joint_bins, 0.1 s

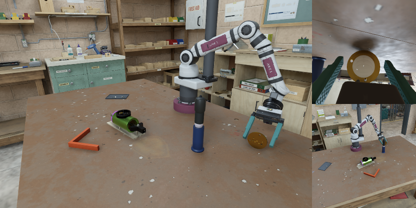R joints -109 61 94 -89 71 -50, 52 450 31, 79 20 -58, -26 97 -1, 80. Camera 679 774 408, -48 -80 -35, -85 52 -3

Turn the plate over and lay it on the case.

125 134 125 120 139 129 254
